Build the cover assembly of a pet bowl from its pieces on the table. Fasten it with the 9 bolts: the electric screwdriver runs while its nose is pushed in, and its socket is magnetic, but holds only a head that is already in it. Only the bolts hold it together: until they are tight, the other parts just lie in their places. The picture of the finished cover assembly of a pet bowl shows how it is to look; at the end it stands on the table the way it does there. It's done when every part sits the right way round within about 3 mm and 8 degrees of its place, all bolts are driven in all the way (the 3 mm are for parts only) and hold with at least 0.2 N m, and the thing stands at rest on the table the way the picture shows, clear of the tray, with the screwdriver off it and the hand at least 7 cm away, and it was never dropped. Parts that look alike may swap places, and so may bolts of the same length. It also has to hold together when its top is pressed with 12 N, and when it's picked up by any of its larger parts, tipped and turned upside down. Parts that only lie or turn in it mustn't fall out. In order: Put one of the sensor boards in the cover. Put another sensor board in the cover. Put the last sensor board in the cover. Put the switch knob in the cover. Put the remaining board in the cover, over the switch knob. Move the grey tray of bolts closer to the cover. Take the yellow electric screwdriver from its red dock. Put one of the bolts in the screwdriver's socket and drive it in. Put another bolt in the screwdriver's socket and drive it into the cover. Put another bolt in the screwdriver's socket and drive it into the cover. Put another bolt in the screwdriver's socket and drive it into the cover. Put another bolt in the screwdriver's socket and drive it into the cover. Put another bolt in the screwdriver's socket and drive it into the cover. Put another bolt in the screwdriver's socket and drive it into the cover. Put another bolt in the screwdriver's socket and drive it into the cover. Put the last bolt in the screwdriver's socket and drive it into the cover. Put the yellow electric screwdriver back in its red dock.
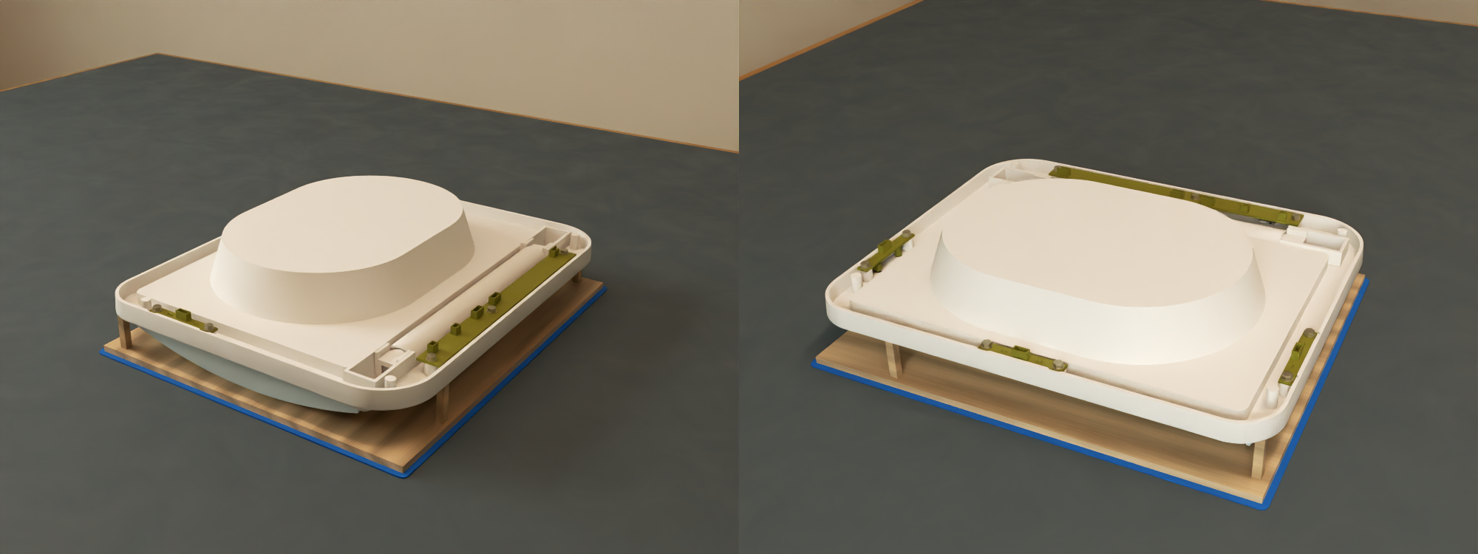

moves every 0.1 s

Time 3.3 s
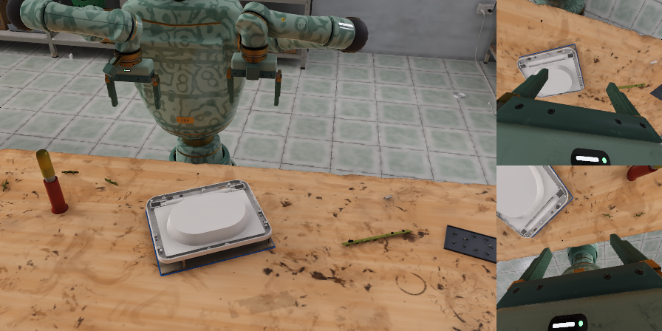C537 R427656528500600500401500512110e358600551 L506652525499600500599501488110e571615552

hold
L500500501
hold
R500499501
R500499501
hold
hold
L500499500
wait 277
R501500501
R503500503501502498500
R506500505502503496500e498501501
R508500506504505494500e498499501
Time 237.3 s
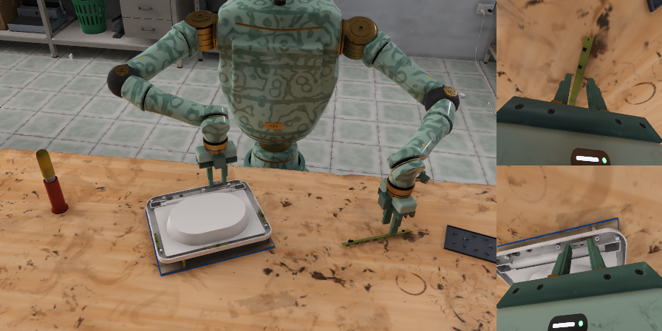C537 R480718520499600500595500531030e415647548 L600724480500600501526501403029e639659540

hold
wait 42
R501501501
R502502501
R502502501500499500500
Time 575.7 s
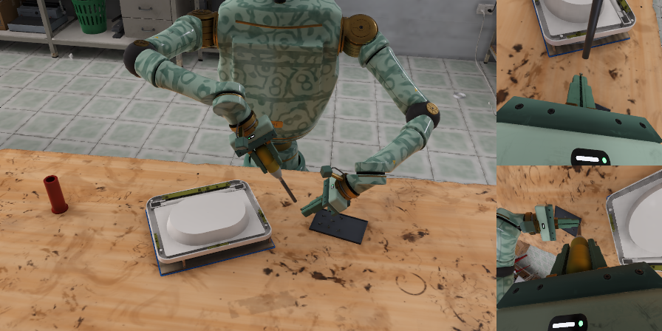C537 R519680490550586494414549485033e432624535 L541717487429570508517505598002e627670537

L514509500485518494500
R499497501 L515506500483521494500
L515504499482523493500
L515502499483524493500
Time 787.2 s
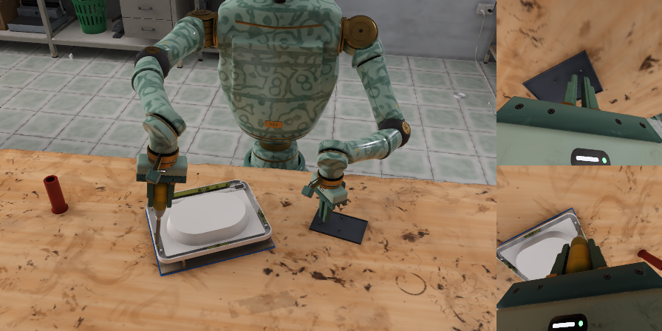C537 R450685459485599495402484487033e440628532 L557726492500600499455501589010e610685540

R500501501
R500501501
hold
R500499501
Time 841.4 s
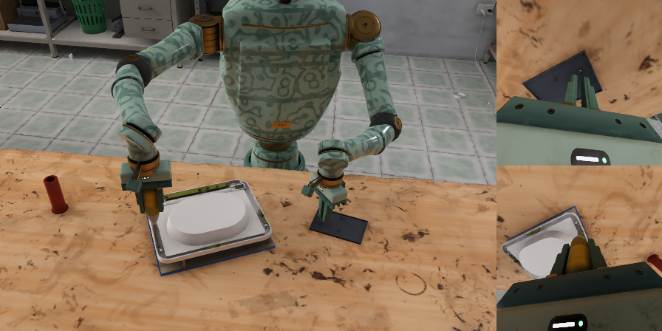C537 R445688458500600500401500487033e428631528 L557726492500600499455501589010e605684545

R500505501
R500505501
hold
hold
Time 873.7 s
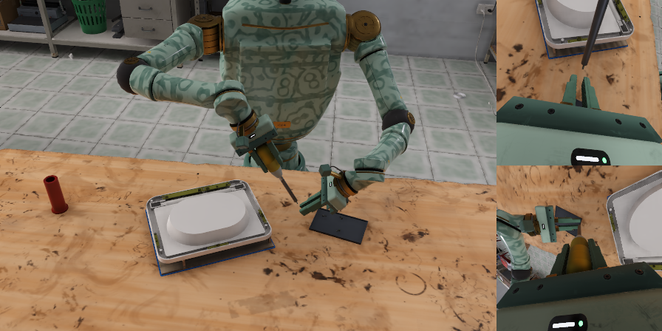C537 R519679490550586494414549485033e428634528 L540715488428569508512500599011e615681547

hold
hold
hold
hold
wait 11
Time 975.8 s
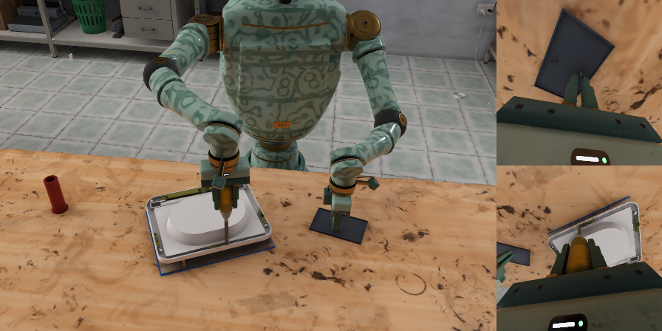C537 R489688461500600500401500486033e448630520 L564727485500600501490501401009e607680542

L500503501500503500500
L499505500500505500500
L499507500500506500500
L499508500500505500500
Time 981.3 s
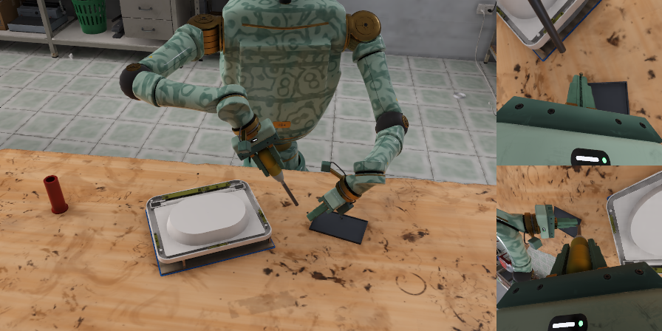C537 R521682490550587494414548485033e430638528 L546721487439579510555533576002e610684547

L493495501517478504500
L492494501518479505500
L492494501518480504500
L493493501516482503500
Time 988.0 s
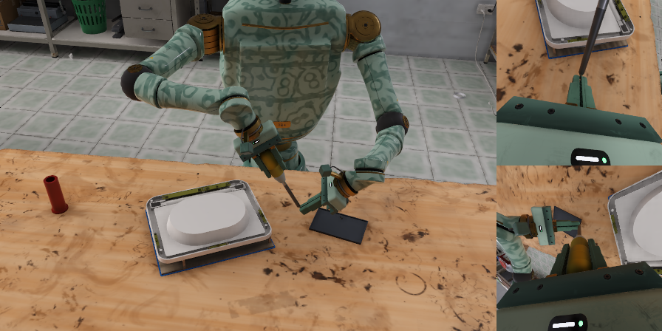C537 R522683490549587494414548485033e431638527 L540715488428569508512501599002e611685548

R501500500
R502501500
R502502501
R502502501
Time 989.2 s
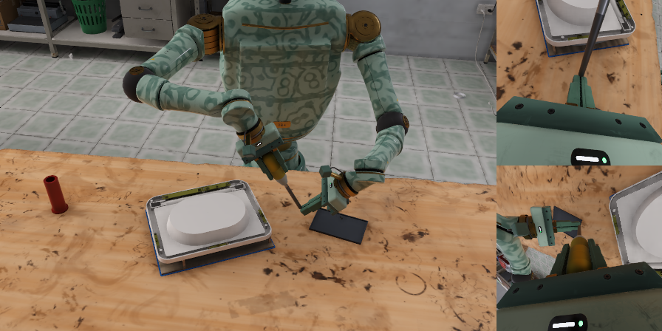C537 R523685490549587494414548485033e432639527 L540716488429570508511500599001e611685548

hold
hold
R501502501
R501501501
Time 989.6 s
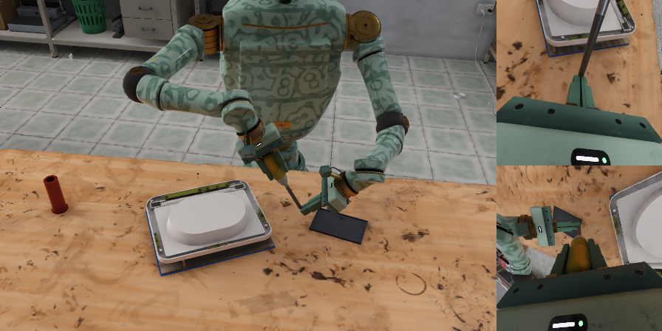C537 R523685490549587494414548485033e432639527 L540716488429570508511500599001e611685548

R500499501
R499498500
hold
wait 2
R500500501
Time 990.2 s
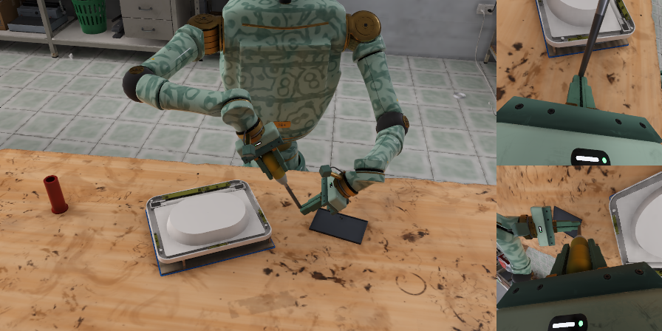C537 R523685490549587494414548485033e432639527 L540716488428569508511500599002e611685548

hold
hold
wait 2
R500499500
R499498500 L499498500500500501515
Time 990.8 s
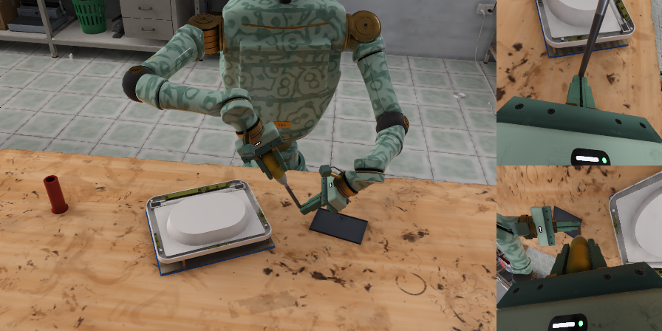C537 R523684490549587494414548485033e431639527 L540715488428569508512501599002e611685548

L499498500500500500509
R499499501
L500500501
R500498501
hold
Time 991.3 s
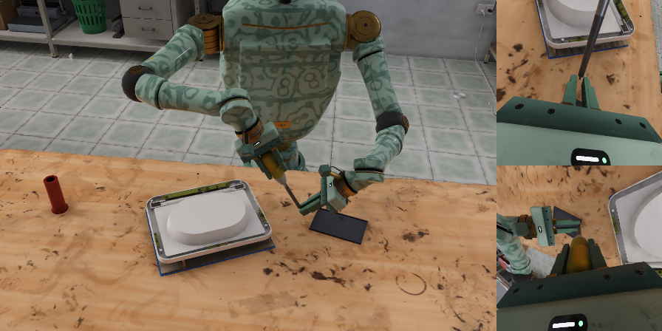C537 R522684490550587494414548485033e431639527 L540715488428569508512500599011e611684548

R500498501
hold
hold
R499497501
R498496501
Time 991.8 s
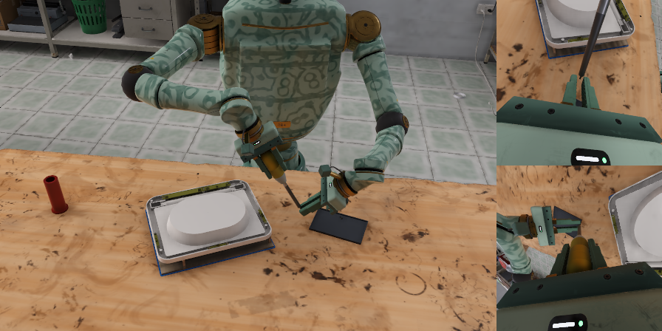C537 R522684490549587494414548485033e431639527 L540715488428569508512500599011e611684548

R497495501
R497493501
R496491501
R495491501
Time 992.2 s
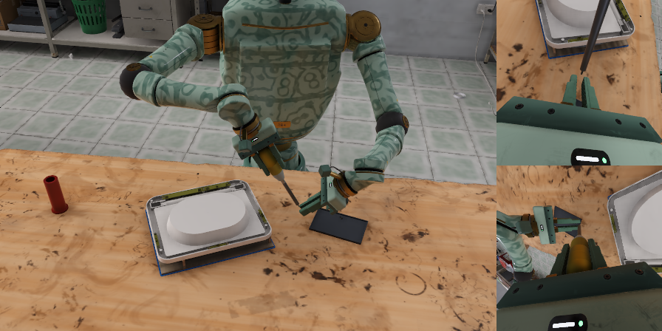C537 R521682490550587494414548485033e430637528 L540715488428569508512500599011e611684548

R496492501
R497493501
R498495501
hold
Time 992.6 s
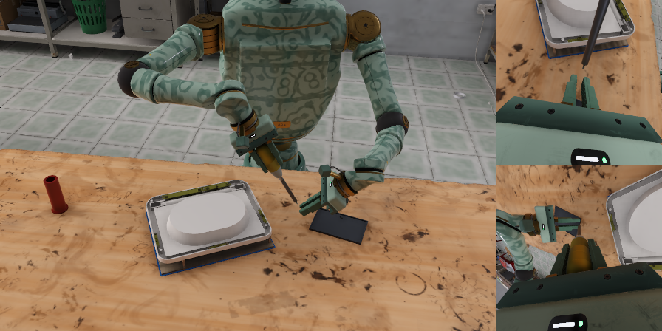C537 R519679490550587494414548485033e429636528 L540715488428569508512500599011e611684548

hold
hold
hold
hold
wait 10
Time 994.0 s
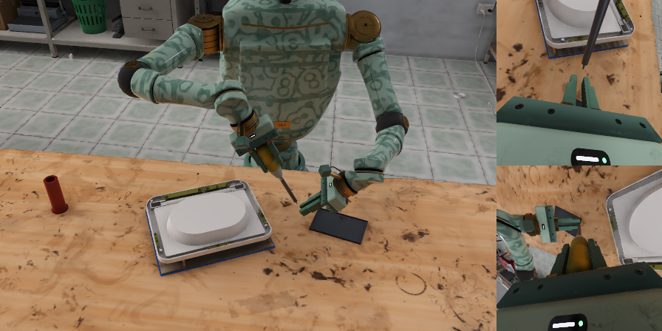C537 R519679490550587494414548485033e429636528 L540715488428569508512500599011e611684548

hold
hold
hold
hold
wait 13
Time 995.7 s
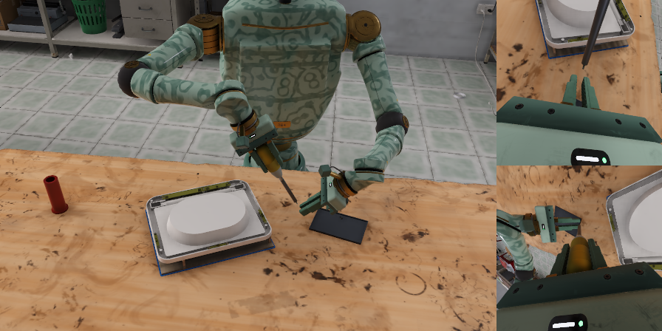C537 R519679490550587494414548485033e429636528 L540715488428569508512500599011e611684548

hold
hold
hold
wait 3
R498497500 L502497501
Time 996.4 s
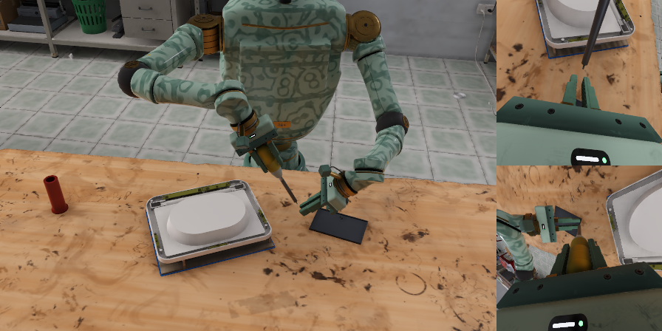C537 R519679490549587494414548485033e429636528 L540715488428569508512500599011e611684548

R496495499500500501500 L505494501
R492493495502500506500 L508492500497503500500
R488493490504499512500 L510491500494506500500
R486498484505499517500 L511493500490511499500
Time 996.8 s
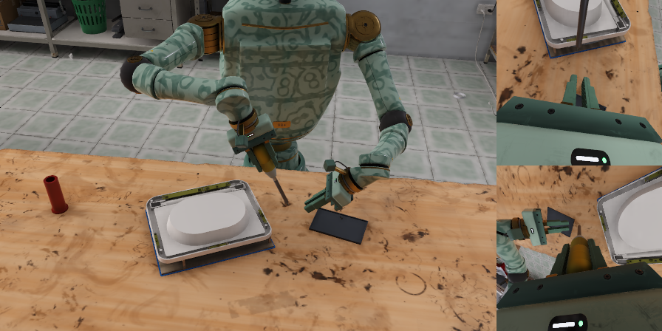C537 R516677488541591497410541486033e431632527 L543712488429570508516505599011e614683548

R485505480506499520500 L510495501485516498500
R487511483505499518500 L508498502482520497500
R492514489503499513500 L508499503482522497500
R496512495501500507500 L507499503482522498500
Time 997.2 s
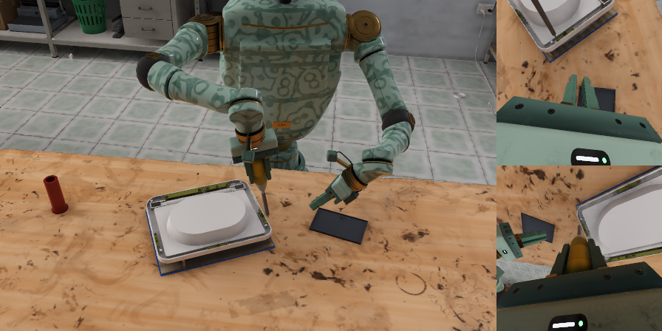C537 R511683480516599505402517486033e443627521 L547711488435575510547530583011e615682547

R499508499 L507499503482522498500
R500503501 L507499503482523497500e498501500
L507499503483523497500
L506500504484523498500
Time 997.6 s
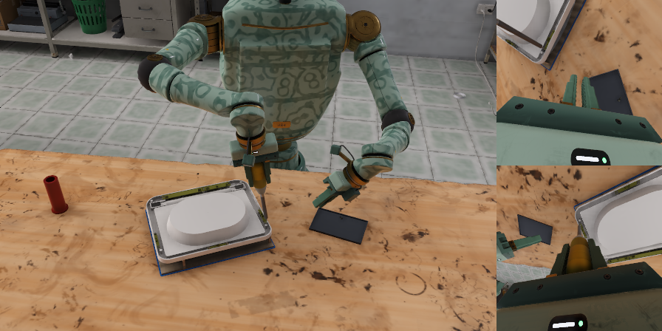C537 R510684480515599505402516487033e444628521 L550711489440579510570545556011e615682547

L507500504484523498500
L507500504484524498500
L507500504484524497500
L507501504485524497500
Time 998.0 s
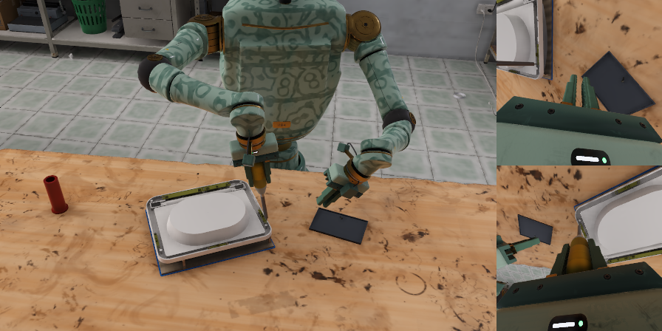C537 R511684480515599505402516487033e444628521 L553711491448585510585551509011e615682547

L507501504486525498500e497502501
L506501504486525498500
L506501504486525498500
L507501504487525497500
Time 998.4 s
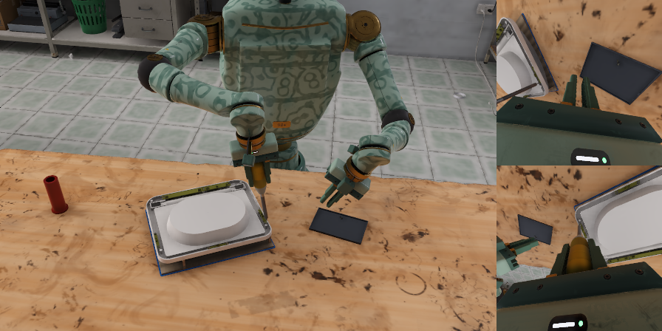C537 R510684480515599505402516487033e444628521 L556712493455589511582546466011e615683548

L507501504488525497500
L506501504488526498500
L506502504488526498500e498504502
L506502504489526497500
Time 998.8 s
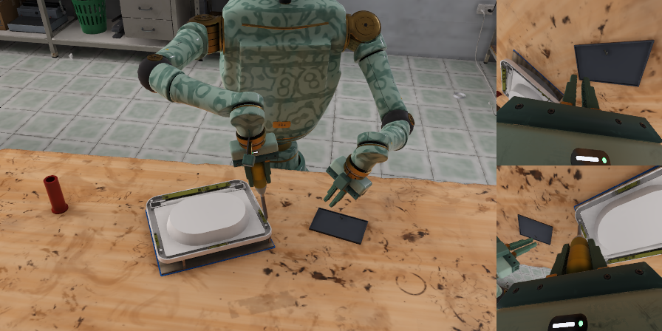C537 R511684480515599505402516487033e444628521 L559713494461592511566535433011e615683548

L506502504489526497500
L506502504489527497500
L506503504490527497500e497504503
L505504504491527497500
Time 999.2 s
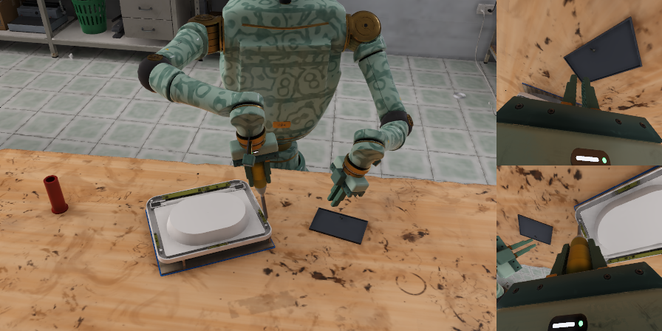C537 R511684480515599505402516487033e444628521 L562714496471595509529518406011e614684549

L505504504491527497500
L506503504491527497500
L506503504492527497500e496505503
L505504504493527497500
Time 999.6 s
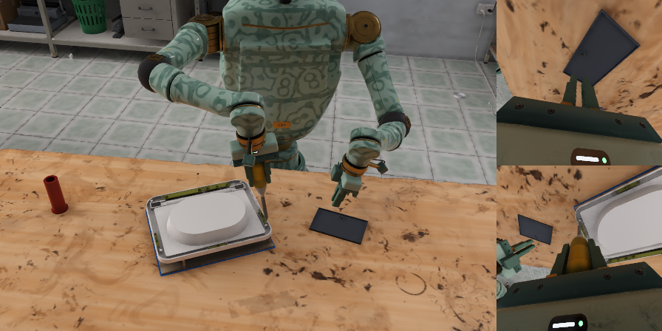C537 R511684480515599505402516487033e444628521 L564716497478597508488505401011e613686551

L504504504493528497500e503499501
L504504503493528497500
L505504503494527496500
L505505503495528496500e505497499
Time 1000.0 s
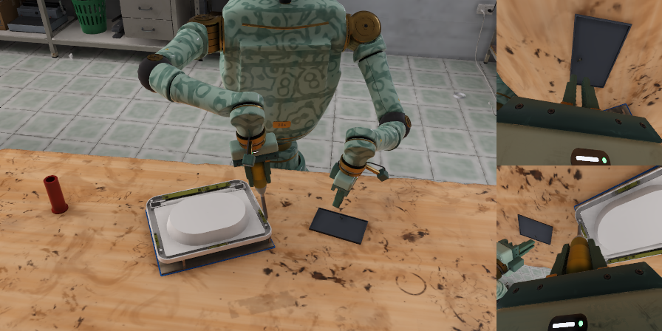C537 R511684480515599505402516487033e444628521 L566718499487599506448498415011e614686551

L505504503495528496500
L505504503495528496500
L505505503496528496500
L504506503496528496500
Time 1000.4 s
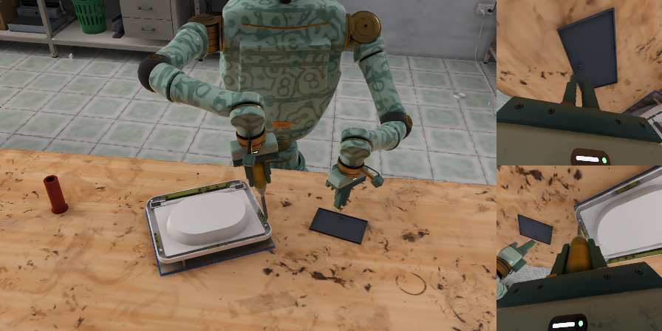C537 R511684480515599505402516487033e444628521 L568721499495600503416497445011e615686552

L504506502497527496500e505498500
L503508501498523496500
L503510501498518497500
L502509502499511499500
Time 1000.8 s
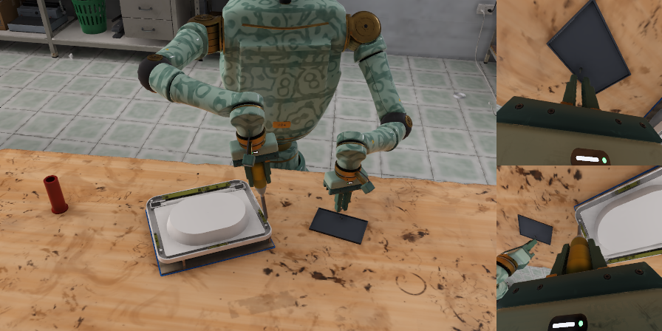C537 R511684480515599505402516487033e444628521 L570725500500600501403501475011e615687553

L501507501
L500505501500501500500
hold
hold
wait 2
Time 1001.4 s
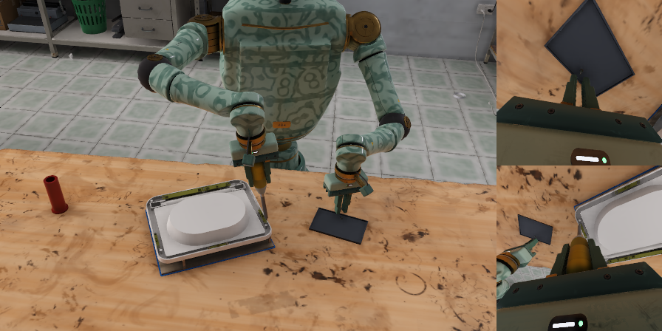C537 R511684480515599505402516487033e444628521 L570727500500600501403501477011e615688554

hold
hold
hold
hold
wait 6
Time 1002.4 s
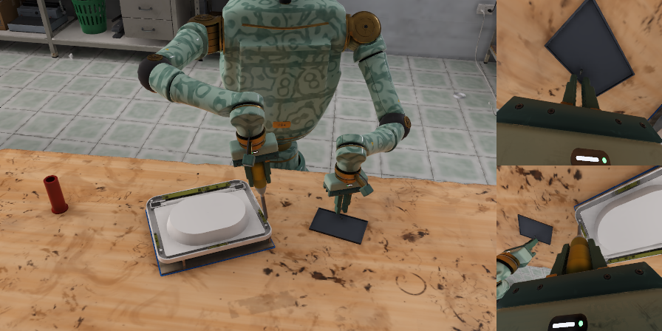C537 R511684480515599505402516487033e444628521 L570727500500600501403501476011e615688554

hold
hold
hold
hold
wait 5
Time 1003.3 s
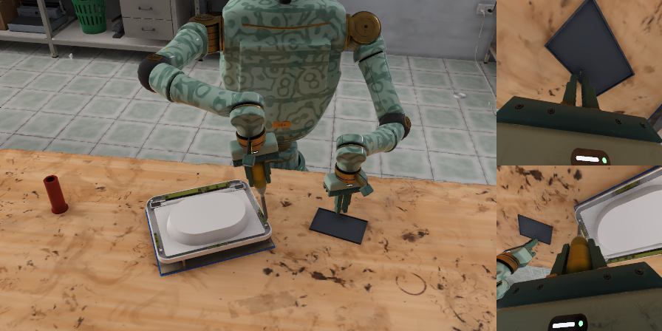C537 R511684480515599505402516487033e444628521 L570727500500600501403501476011e615688554

hold
hold
hold
hold
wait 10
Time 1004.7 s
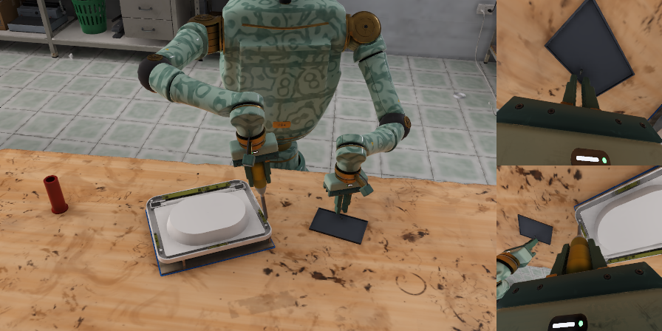C537 R511684480515599505402516487033e444628521 L570727500500600501403501476011e615688554

hold
hold
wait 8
R500499501
hold
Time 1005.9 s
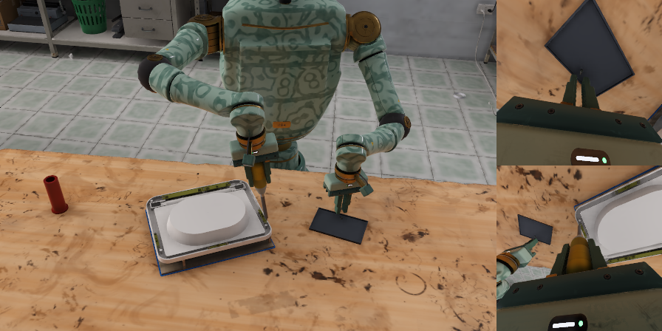C537 R511684480515599505402516487033e444628521 L570727500500600501403501476011e615688554

R499500501
R499500501
R500500501
R500501501
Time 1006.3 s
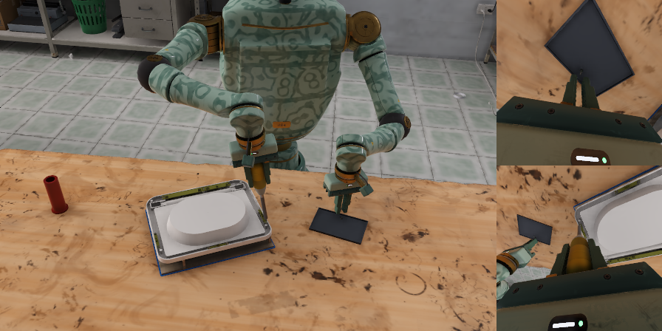C537 R510685480515599505402516487033e444629521 L570727500500600501403501476011e615688554

hold
R500500501
R501500501
hold
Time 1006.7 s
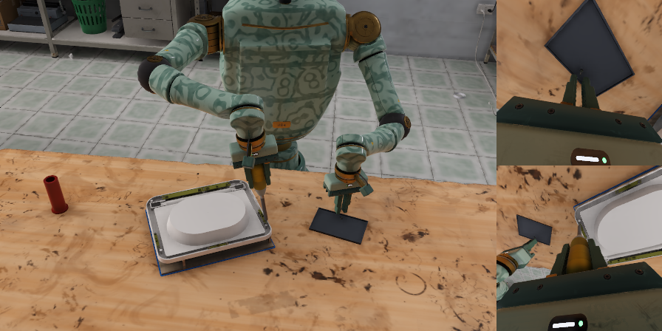C537 R511686480515599505402516487033e444629521 L570727500500600501403501476011e615688554

R500500501
hold
R500499501
hold
hold
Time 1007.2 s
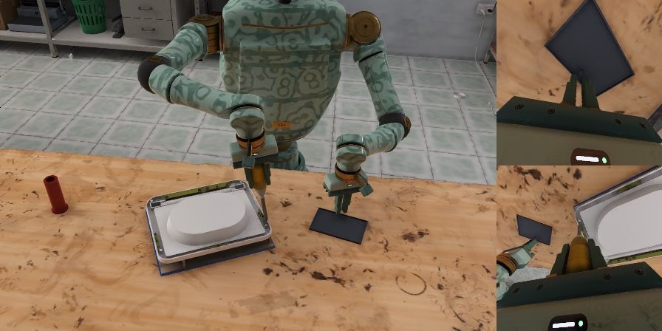C537 R511686480515599505402516487033e444629521 L570727500500600501403501476011e615688554

hold
hold
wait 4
R499499500
hold
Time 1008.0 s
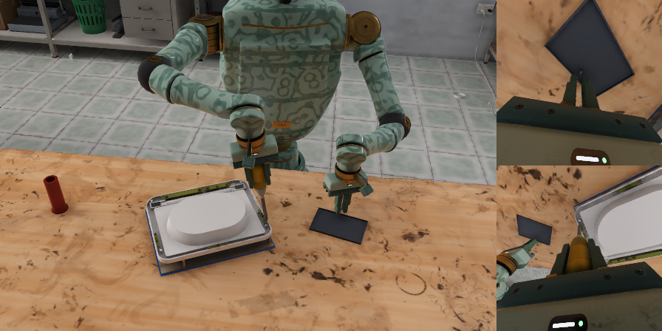C537 R511686480515599505402516487033e444629521 L570727500500600501403501476011e615688554

R498499500
R498499500
hold
hold
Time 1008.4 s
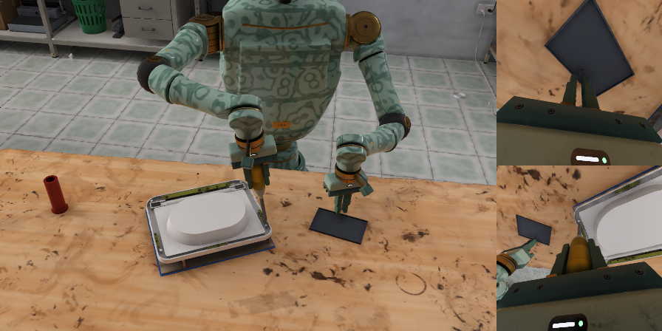C537 R510686480515599505402516487033e444629521 L570727500500600501403501476011e615688554

R500498501
R499498501
hold
R499499500
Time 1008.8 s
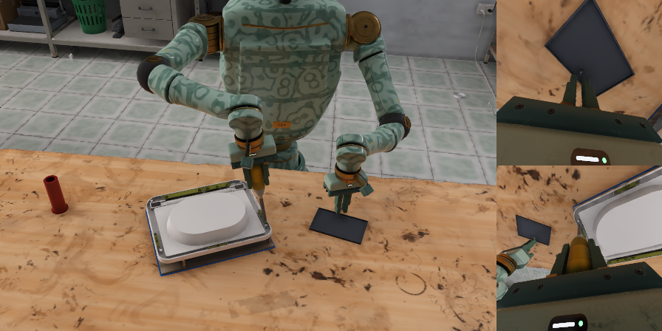C537 R510686480515599505402516487033e443629521 L570727500500600501403501476011e615688554

R499499500
hold
R499498500
R500498501500500501500
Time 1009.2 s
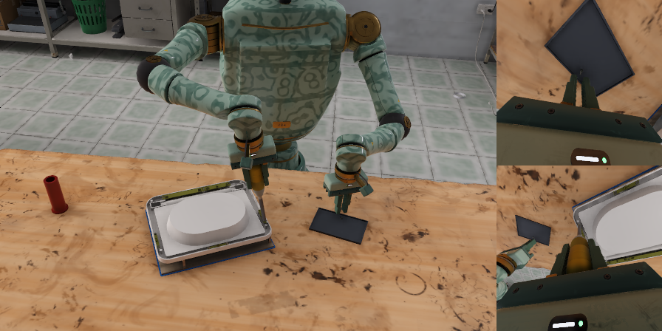C537 R509686480515599505402516487033e443629521 L570727500500600501403501476011e615688554

R502498501499500502500
R504499502499500503500
R505498503499500503500
R505498503499500503500
